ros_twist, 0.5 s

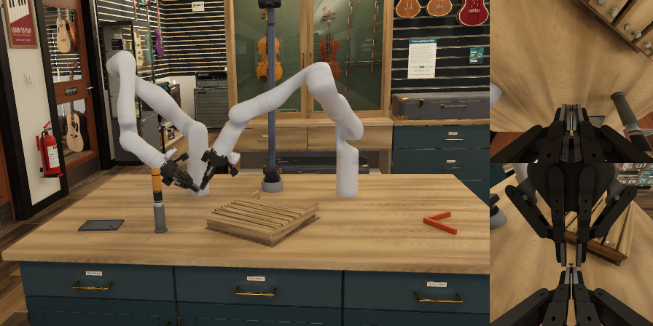R 340 -277 115, 0 79 -61, 100 0 0, 2. L 340 -234 132, -1 -50 -87, 100 0 -1, 14. Camera 2002 176 633, -96 -14 -24, -14 99 -4

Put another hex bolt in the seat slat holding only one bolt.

right_twist: {linear: {x: 0.000, y: 0.000, z: 0.000}, angular: {x: 0.00, y: 0.00, z: 0.00}}
right_gripper: {position: 0.000}
left_twist: {linear: {x: 0.000, y: -0.001, z: -0.003}, angular: {x: 0.00, y: 0.00, z: 0.00}}
left_gripper: {position: 0.006}
